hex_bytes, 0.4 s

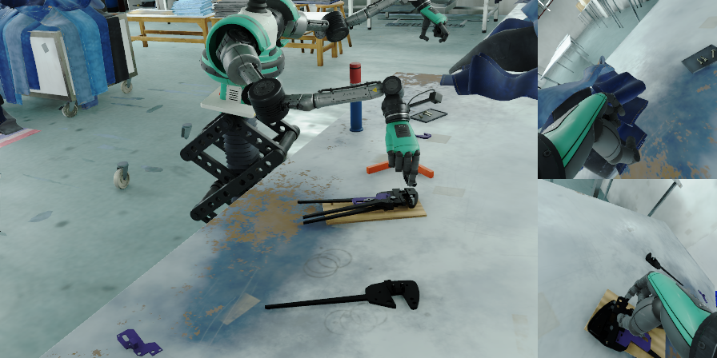R 291 634 1271, 1 100 1, 3 1 -100, 17, tips 14 25 124, 15 69 125, 7 45 63, -10 43 56, -22 41 51. L 595 537 2226, -1 100 2, -73 -2 69, 27, tips 16 -18 107, 16 -76 107, 6 -44 74, -10 -40 66, -21 -39 60. Base. Camera 720, -4 43 90, 100 9 0

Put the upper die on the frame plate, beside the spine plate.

7338DF9108007FC81EF9A800800800800800800800800800800800800800800800800800800800800800B94800800800800800800800800800800800800800800800800800800
